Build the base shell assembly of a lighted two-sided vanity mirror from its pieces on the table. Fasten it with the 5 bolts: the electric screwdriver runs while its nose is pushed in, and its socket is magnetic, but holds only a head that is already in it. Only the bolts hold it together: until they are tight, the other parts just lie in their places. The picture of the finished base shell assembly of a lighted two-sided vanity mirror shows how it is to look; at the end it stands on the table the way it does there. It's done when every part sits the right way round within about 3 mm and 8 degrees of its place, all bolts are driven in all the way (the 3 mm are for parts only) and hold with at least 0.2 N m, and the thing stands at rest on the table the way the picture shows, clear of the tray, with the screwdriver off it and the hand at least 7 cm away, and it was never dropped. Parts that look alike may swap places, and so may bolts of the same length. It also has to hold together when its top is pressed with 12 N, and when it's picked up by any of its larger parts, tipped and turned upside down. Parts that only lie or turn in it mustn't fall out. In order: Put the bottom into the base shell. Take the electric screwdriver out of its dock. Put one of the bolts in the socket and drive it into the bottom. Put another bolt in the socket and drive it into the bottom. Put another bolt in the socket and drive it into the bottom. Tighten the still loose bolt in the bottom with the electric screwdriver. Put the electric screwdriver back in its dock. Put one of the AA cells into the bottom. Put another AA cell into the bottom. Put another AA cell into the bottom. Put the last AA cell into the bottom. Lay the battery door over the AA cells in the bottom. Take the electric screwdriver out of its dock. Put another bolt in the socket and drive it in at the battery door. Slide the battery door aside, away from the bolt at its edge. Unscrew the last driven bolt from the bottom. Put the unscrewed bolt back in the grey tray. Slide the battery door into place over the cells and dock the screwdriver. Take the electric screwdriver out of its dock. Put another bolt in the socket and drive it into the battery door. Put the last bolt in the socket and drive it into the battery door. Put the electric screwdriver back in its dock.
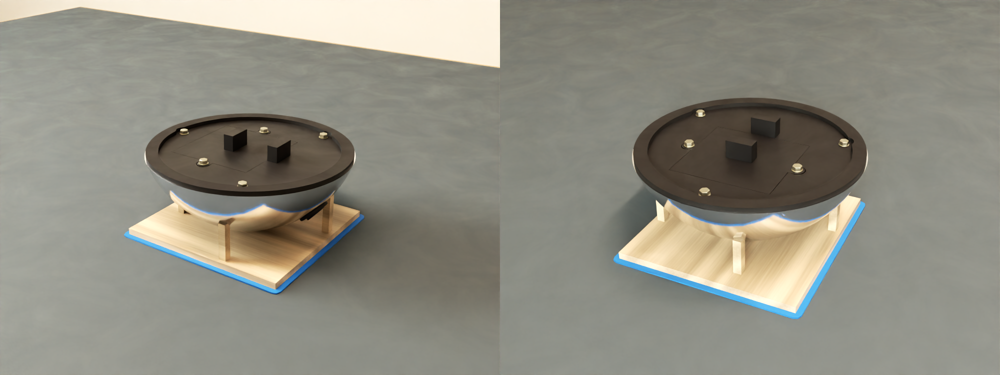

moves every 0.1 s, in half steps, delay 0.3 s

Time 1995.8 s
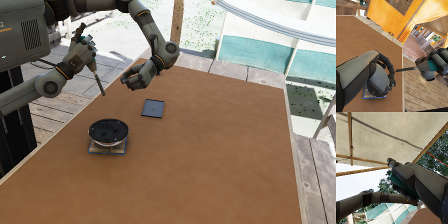C534 R439585477517482597575439475000t569594578i524536585m506525570r488522562e336641405 L465617470410542493484484597000t517460607i524450609m506455565r487458558e458567559

R507518402510506517500
R507518400510504517500e462468477
R506518404510504517500
R506520409512506517500
R505520420512506515500
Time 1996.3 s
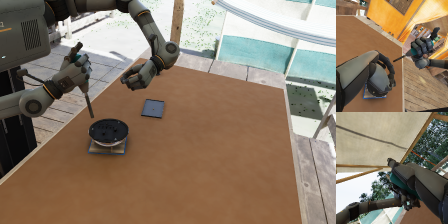C534 R442590449526475593583455465000t569594578i524536585m506525570r488522562e324633396 L465617470410542493484484597000t517460607i524450609m506455565r487458558e458567559

R502518429509504514500
R502518440507504514500
R503516450507504513500
R502514465506504511500
R501512480505504509500
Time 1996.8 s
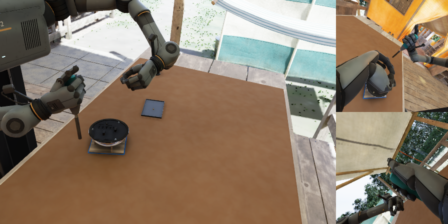C534 R444596426534470589586472458000t569594578i524536585m506525570r488522562e317625391 L465617470410542493484484597000t517460607i524450609m506455565r487458558e458567559

R501508491503502508500
hold
hold
hold
hold
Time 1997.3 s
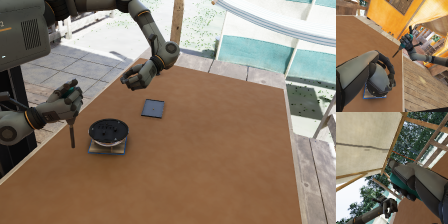C534 R445600419539469587587482455000t569594578i524536585m506525570r488522562e314622390 L465617470410542493484484597000t517460607i524450609m506455565r487458558e458567559

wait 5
L498496501499502498500t501493497i499507495m500500501r500500501
L498492501498506494500t502486493i499513490
L497488499497512491500t503486493i499513490m500500499r500499500
L495490498496516489500t504482490i499517487r500499499
L495496498493522486500t504484491i499515488m500500499r500500499
L496498499492526484500t503492495i499508493m500501504r500502503
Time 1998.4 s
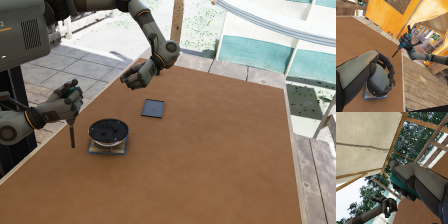C534 R445600419539469587587481455000t569594578i524536585m506525570r488522562e314622390 L465616470411545496488486598000t516458606i524451608m506455566r487458559e458566558

L493498498491530482500t502502500i500497499m500502508r500503507
L493500498489530481500t502507502i501492501m500500509r500502508
L493500498489530481500t502506502i501494501
L491502499490532483500t501505502i500496501m500499503
L491502499490532483500i500498500
